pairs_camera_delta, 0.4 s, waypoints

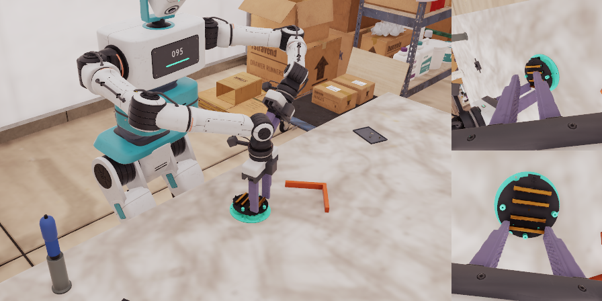R 102 149 1435, 4 82 57, 54 -50 68, 60. L 100 -12 1490, -46 88 -10, 46 34 82, 24. Base. Camera 911, 1 -86 -51

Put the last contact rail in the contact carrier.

R: position x=+1 y=+3 z=-1 rotation rx=-1.5 ry=-0.3 rz=+0.6 grip=-6 | base forward=+0 left=+0 turn_left=+0.0
